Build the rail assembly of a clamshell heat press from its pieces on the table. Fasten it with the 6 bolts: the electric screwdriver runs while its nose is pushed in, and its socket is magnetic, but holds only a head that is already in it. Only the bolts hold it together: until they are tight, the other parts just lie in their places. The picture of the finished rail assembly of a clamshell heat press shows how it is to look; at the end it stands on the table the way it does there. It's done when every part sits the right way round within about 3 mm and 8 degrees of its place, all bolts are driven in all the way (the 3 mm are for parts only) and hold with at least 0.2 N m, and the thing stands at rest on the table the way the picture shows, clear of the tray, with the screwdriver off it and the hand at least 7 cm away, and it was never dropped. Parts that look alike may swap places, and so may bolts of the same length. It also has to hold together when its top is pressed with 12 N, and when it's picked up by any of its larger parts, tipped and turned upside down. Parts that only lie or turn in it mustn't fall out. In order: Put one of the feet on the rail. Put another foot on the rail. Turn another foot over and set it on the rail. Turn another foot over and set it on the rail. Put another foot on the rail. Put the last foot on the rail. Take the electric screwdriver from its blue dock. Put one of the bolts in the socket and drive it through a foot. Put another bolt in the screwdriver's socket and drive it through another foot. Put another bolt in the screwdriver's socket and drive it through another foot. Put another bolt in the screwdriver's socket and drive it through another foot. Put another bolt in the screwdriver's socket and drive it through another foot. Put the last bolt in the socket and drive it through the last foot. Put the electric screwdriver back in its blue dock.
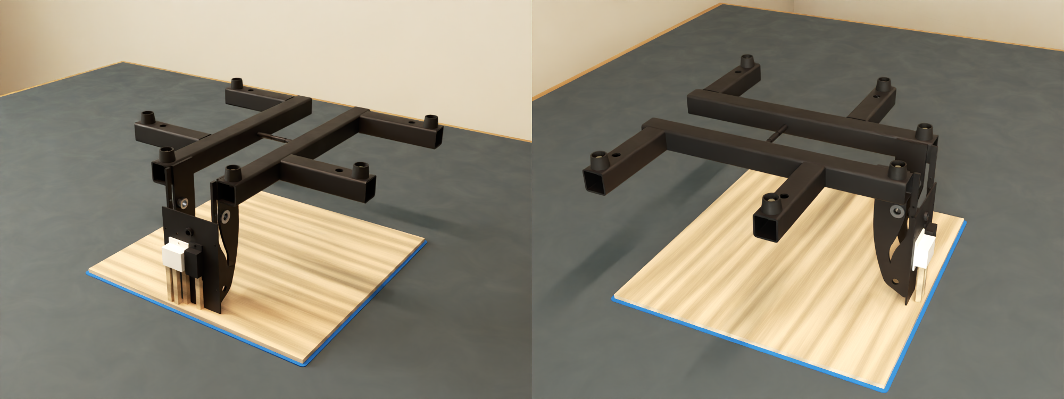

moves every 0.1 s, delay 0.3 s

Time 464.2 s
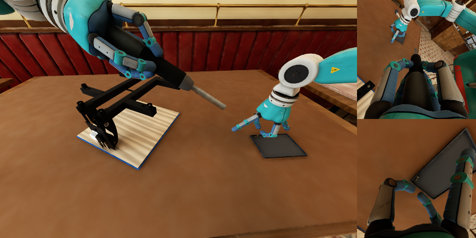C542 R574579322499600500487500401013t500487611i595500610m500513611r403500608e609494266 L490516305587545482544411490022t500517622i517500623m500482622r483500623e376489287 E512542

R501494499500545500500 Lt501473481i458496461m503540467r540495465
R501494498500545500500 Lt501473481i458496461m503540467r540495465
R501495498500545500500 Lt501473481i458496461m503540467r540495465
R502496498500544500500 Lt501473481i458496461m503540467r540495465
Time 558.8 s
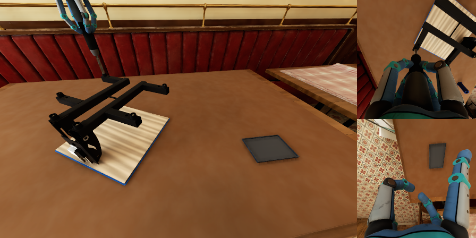C542 R589513280500600500567500574014t500486612i592500612m500514611r410500614e640454230 L422510377504600498578496437022t500517622i517500623m500482622r482500623e401462308 E512542

L499503499i459498463m502540466r540498466
Li459498463m502540466r540498466
L499503499t501471479i459498464m502540467r540498467
Lt501471479i459498464m502540467r540498467
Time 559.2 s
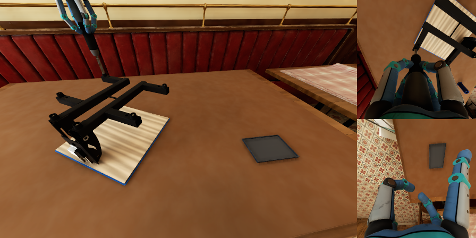C542 R589513280500600500567500574014t500486612i592500612m500514611r410500614e640454230 L422510377504600498578496437021t500517622i517500623m500482622r483500622e401463308 E512542

L499503500i459498464m502539467r540498466
Lt501471479i459498464m502540467r540498467
L499503499t501471479i459498464m502540467r540498467
Lt501471479i459498464m502540467r540498467
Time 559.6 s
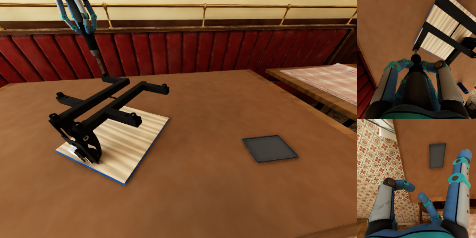C542 R589513280500600500567500574014t500486612i592500612m500514611r410500614e640454230 L422510377504600498578496438022t500517622i517500623m500482622r483500623e401463308 E512542

Lt501471479i459498464m502540467r540498467
Lt501471479i459498464m502540467r540498467
Lt501471479i459498464m502540467r540498467
Lt501471479i459498464m502540467r540498467
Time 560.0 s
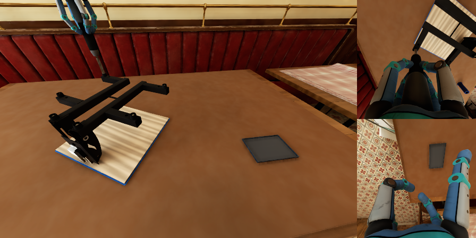C542 R588513280500600500567500574014t500486612i592500612m500514611r410500614e640454230 L422510377504600498578496437022t500517622i517500623m500482622r483500623e401463308 E512542

Lt501471479i459498464m502540467r540498467
Lt501471479i459498464m502540467r540498467
Lt501471479i459498464m502540467r540498467
Lt501471479i459498464m502540467r540497467
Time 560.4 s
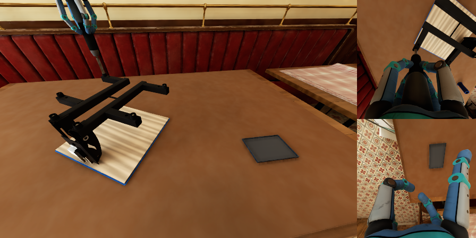C542 R589513280500600500567500574014t500486612i592500612m500514611r410500614e640454230 L422510377504600498578496437022t500517622i517500623m500482622r483500623e401463308 E512542

Lt501471479i459498464m502540467r540497467
Lt501471479i459498464m502540467r540497467
Lt501471479i459498464m502540467r540497467
Lt501471479i459498464m502540467r540497467
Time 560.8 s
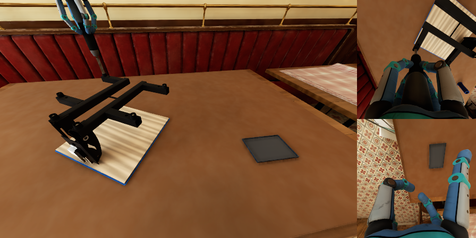C542 R589513280500600500567500574014t500486612i592500612m500514611r410500614e640454230 L422510377504600498578496437022t500517622i517500623m500482622r483500623e401463308 E512542

Lt501471479i459498464m502540467r540497467
Lt501471479i459498464m502540467r540497467
Lt501471479i459498464m502540467r540497467
Lt501471479i459498464m502540467r540497467
Lt501471479i459498464m502540467r540497467
Li459498464m502540467r540497467
Li459498464m502540467r540497467
Li459498464m502540467r540497467
Li459498464m502540467r540497467
Li459498464m502540467r540497467
Li459498464m502540467r540497467
Li459498464m502540467r540497467
Li459498464m502540467r540497467
Li459498464m502540467r540497467
Li459497464m502540467r540497467
Li459497464m502540467r540497467
Li459497464m502540467r540497467
L499500500i459497464m502540467r540497467
L499494500i459497464m502540467r540497467
L498486498i459497463m502540466r540497467
L495479494i458498463m502540466r540497467
L486476484i458497463m502540466r540497467
L475485472i458497463m502540466r540497467
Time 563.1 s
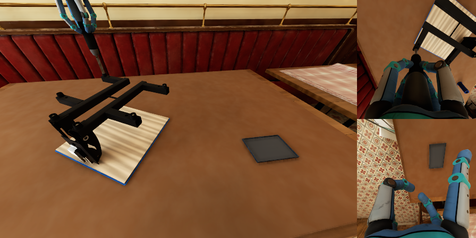C542 R588513281500600500567500574014t500486612i592500612m500514611r410500614e640454230 L421509377503600498578496437022t500517622i517500623m500482622r482500623e401462308 E512542

L467494465i459497463m502540466r540497467
R499499499 L464498464i458497463m502540466r540497467
L464500463i458497463m502540466r540497467
L464501463500500499500i458497463m502540466r540497467
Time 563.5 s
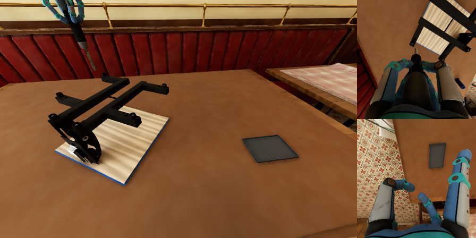C542 R588512280500600500567500574014t500486612i592500612m500514611r410500614e640453230 L414503369503600498578496437022t500517622i517500623m500482622r482500623e386459300 E512542

L464501463i458497463m502540466r540497467e467489461
L463501463i458497463m502540466r540497467
L464501462i458497463m502540466r540497467
L466502462500500500500i458497463m502540466r540497467
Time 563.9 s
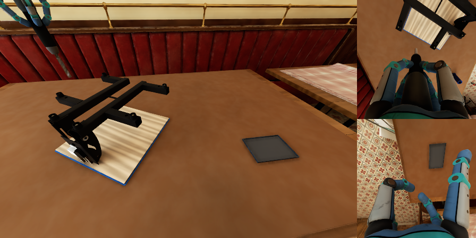C542 R588513280500600500567500574014t500486612i592500612m500514611r410500614e640454230 L398504353504600498578496437021t500517622i517500623m500482622r482500623e370456284 E512542

L466503463i458497463m502540466r540497467
L464504463i458497463m502540466r540497467
L465505462i458497463m502540466r540497467
L467505462i458497463m502540466r540497467
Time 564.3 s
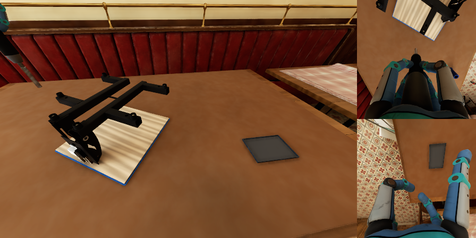C542 R588513280500600500567500574014t500486612i592500612m500514611r410500614e640454230 L383507337504600499578496437021t500517622i517500623m500482622r482500623e360449266 E512542

L469506460500500500500i458497463m502540466r540497467
L471506458i458497463m502540466r540497467
L474504456i458497463m502540466r540497467
L477501455i458497463m502540466r540497467e506480465
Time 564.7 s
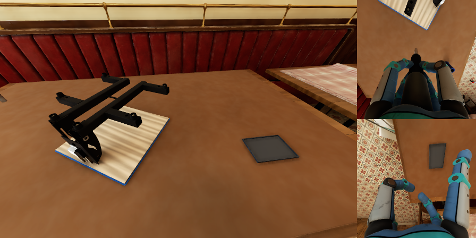C542 R588513279500600500567500574014t500486612i592500612m500514611r410500614e639454228 L367510321504600499577496437021t500517622i517500623m500482622r482500623e357440249 E512542

L478500455i458497463m502540466r540497467
L479500454i458497463m502540466r540497467
L478501453500500501500i458497463m502540466r540497467
L478502454i458497463m502540466r540497467
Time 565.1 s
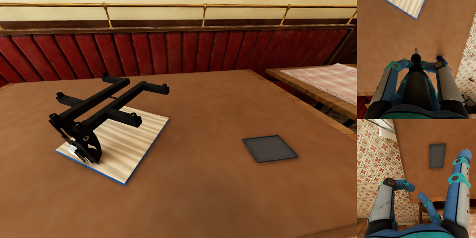C542 R588513279500600500567500574014t500486612i592500612m500514611r410500614e639454228 L356513302504600499577496437021t500517622i517500623m500482622r482500623e360431234 E512542

L478503455i458497463m502540466r540497467
L479504455500500501500i458497463m502540466r540497467
L482506459i458497463m502540466r540497467
L485507464i458497463m502540466r540497467e506501482
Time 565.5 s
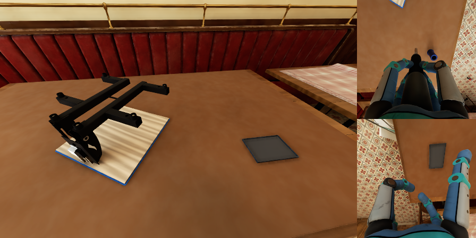C542 R589513280500600500567500574014t500486612i592500612m500514611r410500614e640454230 L347515282503600499578497437021t500517622i517500623m500482622r482500623e366425222 E512542

L487507472i458497463m502540466r540497467
L490508479i458497463m502540466r540497467
L493507486i458497463m502540466r540497467
L496506492i458497463m502540466r540497467
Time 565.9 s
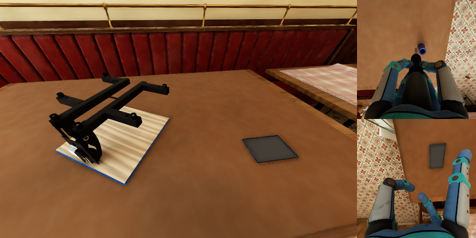C542 R589513280500600500567500574014t500486612i592500612m500514611r410500614e640454230 L339519266503600500578498437021t500517622i517500623m500482622r482500623e369424214 E512542

L498503496i458497463m502540466r540497467
Li458497463m502540466r540497467
Li458497463m502540466r540497467
Li458497463m502540466r540497467
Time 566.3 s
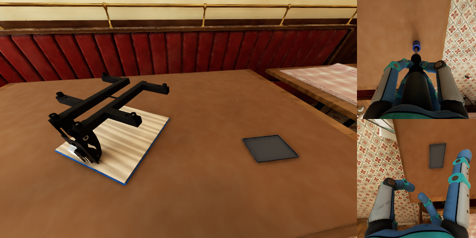C542 R588513279500600500567500574014t500486612i592500612m500514611r410500614e639454228 L336523260503600499577497437021t500517622i517500623m500482622r482500623e367425213 E512542

Li458497463m502540466r540497467
Li458497463m502540466r540497467
Li458497462m502540465r540497467
Li458497462m502540465r540497467
Li458497463m502540466r540497467
Li459497463m502540466r540497467
Li458497463m502540466r540497467
Li458497462m502540465r540497467
Li458497462m502540465r540497467
Li458497463m502540466r540497467
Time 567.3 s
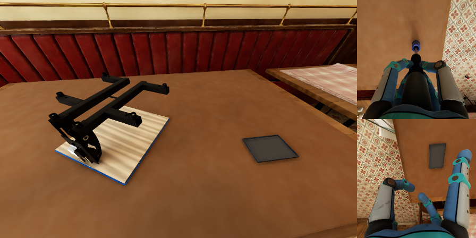C542 R588513279500600500567500574014t500486612i592500612m500514611r410500614e639454228 L336523260503600499577497437021t500517622i517500623m500482622r482500623e367425213 E512542

Li459497463m502540466r540497467
Li458497462m502540465r540497467
L500499500i458497462m502540465r540497467
L500504500i458497462m502540465r540497467
L499511499i459497463m502540466r540497467
L499519499i459497463m502540466r540497467
L500524500i458497462m502540465r540497467
L501527500i458497462m502540465r540497467
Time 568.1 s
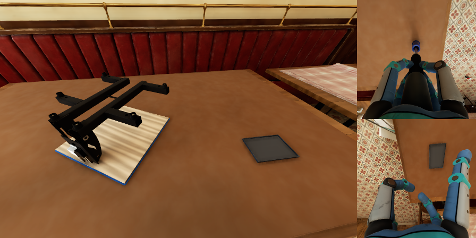C542 R589513280500600500567500574014t500486612i592500612m500514611r410500614e640454230 L336525260503600499578497437021t500517622i517500623m500482622r482500623e367426215 E512542

L501528500i458497462m502540465r540497467
L501527500i458497463m502540465r540497467
L500524500i458497462m502540465r540497467
L499517499i458497462m502540465r540497467
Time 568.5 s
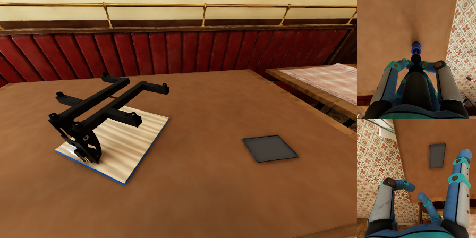C542 R588513279500600500567500574014t500486612i592500612m500514611r410500614e639454228 L336538260503600499577497437021t500517622i517500623m500482622r482500623e362430221 E512542

L500510499i458497462m502540465r540497467
L501505499i459497463m502540465r540497467
L500502499i459497463m502540465r540497467
L500500500i458497462m502540465r540497467
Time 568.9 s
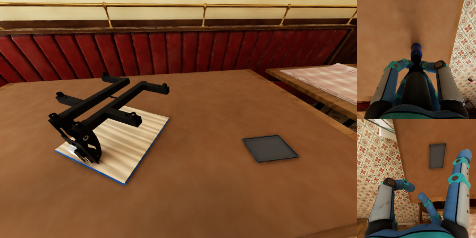C542 R588513279500600500567500574014t500486612i592500612m500514611r410500614e640454228 L336547260503600499577497437021t500517622i517500623m500482622r482500623e359434227 E512542

L500500500t500477485i465498474m502534476r533498477
Lt500492496i486499493m501513494r513499494
Lt500501500i501500500m500499500r499500500
Lt500502500i502500500m500498500r498500500
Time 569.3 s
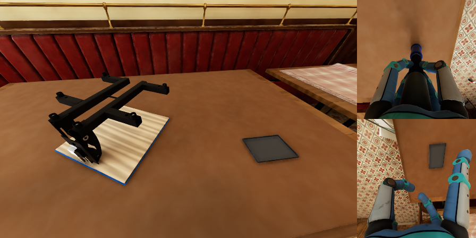C542 R588513279500600500567500574014t500486612i592500612m500514611r410500614e639454228 L336549260503600499577498437021t500517622i517500623m500482622r482500623e358435228 E512542

Lt500503500i502500500m500498500r497500500
Lt500504500i503500500m500497500r497500500
Lt500513500i513500499m500487500r487500500
Lt500520500i521500499m500479500r480500500
Lt500525501i526500500m500474501r475500500
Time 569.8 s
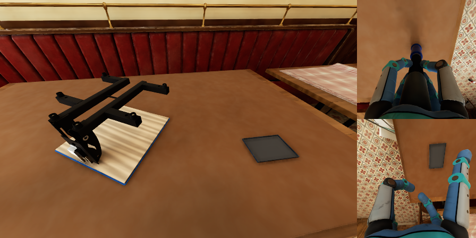C542 R589513280500600500567500574014t500486612i592500612m500514611r410500614e640454230 L336549260503600499578498437028t500520623i520500623m500479623r479500623e359435228 E512542

Lt500518500m500482500
Lm500490500
hold
hold
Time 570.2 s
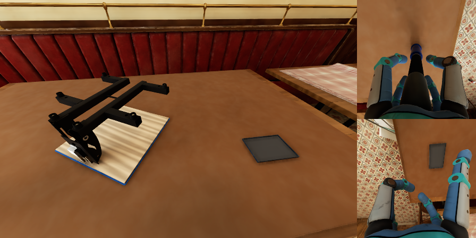C542 R589513280500600500567500574014t500486612i592500612m500514611r410500614e640454230 L336549260503600499578498437071t500542624i541500623m500458624r459500624e359435228 E512542

hold
Lr499500500
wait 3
L500498500
L500493499
L500486499
L500474499
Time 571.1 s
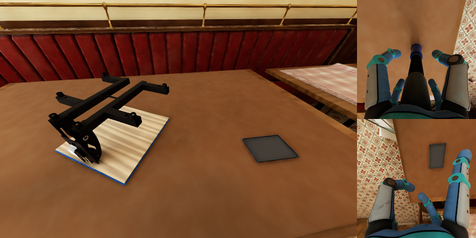C542 R589513280500600500567500574014t500486612i592500612m500514611r410500614e640454230 L336549260503600499578498437083t500549623i549500623m500452623r452500623e359435228 E512542

L500462499
L500455499
L501453499e515485474
L501459499
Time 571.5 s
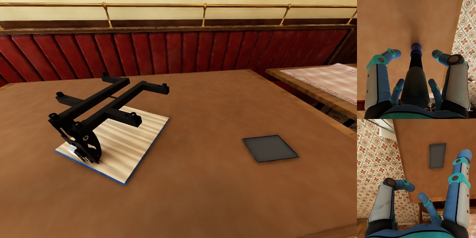C542 R589513280500600500567500574014t500486612i592500612m500514611r410500614e640454230 L336541260503600499578498437083t500549623i549500623m500452623r452500623e363430222 E512542

L500466499
L500476500e509491495
L500484501e507489503
L500492501
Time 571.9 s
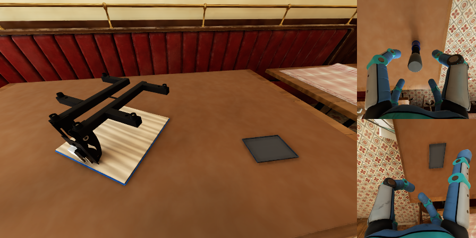C542 R589513280500600500567500574014t500486612i592500612m500514611r410500614e640454230 L336523260502600499578498437083t500549623i549500623m500452623r452500623e369424213 E512542

L499497500
hold
hold
hold
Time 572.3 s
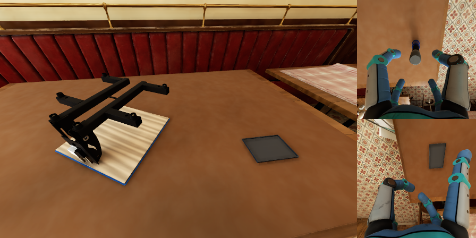C542 R589513280500600500567500574014t500486612i592500612m500514611r410500614e640454230 L337517260503600499578498437083t500549623i549500623m500452623r452500623e371422213 E512542

hold
hold
hold
hold
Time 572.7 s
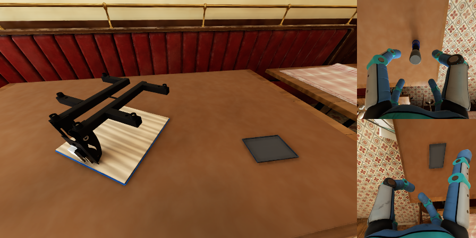C542 R589513280500600500567500574014t500486612i592500612m500514611r410500614e640454230 L336518260503600499578498437083t500549623i549500623m500452623r452500623e371422213 E512542

hold
hold
hold
hold
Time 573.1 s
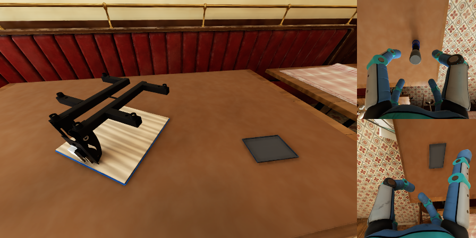C542 R589513280500600500567500574014t500486612i592500612m500514611r410500614e640454230 L336518260503600499578498437083t500549623i549500623m500452623r452500623e371422213 E512542

done
